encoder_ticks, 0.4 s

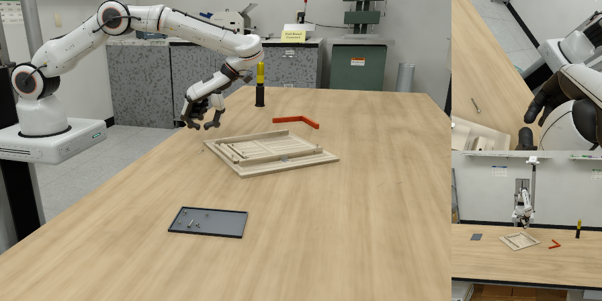R joints -11 52 58 -61 146 106, 609 86 808, -11 9 -99, -91 -40 7, 0, tips 24 51 155, 26 82 156, 9 62 106, -14 57 94, -30 55 85. Torso joints 380. Base. Camera 1032 -1024 1167, -28 90 -34, 96 29 -1
1921,2634,2703,1348,3712,3256,0,24,51,155,26,82,156,9,62,106,-14,57,94,-30,55,85,380,0,0,2048

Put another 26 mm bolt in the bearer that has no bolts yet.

1962,2654,2668,1438,3696,3428,0,24,51,155,26,82,156,9,62,106,-14,57,94,-30,56,85,380,0,0,2048
